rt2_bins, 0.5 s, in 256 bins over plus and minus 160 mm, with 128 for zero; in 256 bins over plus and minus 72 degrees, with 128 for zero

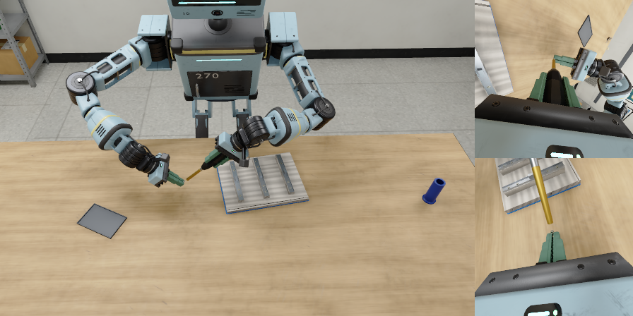R 523 -154 829, 0 69 -73, 100 0 0, 2. L 527 -31 940, -2 -70 -71, 0 -71 70, 29. Base. Camera 1385 19 1871, -68 3 -73, 4 100 0

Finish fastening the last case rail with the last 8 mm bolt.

0 128 135 135 128 128 128 255 128 128 128 128 128 128 254 128 128 128
